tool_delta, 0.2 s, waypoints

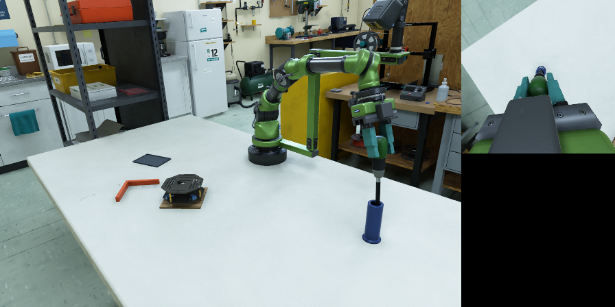R 350 331 757, 13 93 -35, -94 0 -35, 36. Camera 590, -2 38 92, 100 6 0

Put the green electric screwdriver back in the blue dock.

R510501501500503500465
